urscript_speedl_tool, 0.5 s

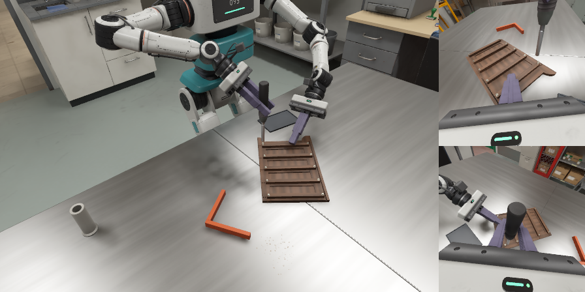R 116 516 797, 69 65 -33, -43 0 -90, 31. L 210 667 807, -49 57 -66, -80 0 60, 0. Base. Camera 703, -5 64 77, 100 8 0

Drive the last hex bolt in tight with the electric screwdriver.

speedl(in_tool([-0.020, -0.013, 0.011, 0.03, -0.01, -0.02]), a=5) # right
rq_move(255) # right
speedl(in_tool([0.000, 0.000, 0.000, 0.00, 0.00, 0.00]), a=5) # left
rq_move(255) # left
set_base([0.000, 0.000, 0.000])
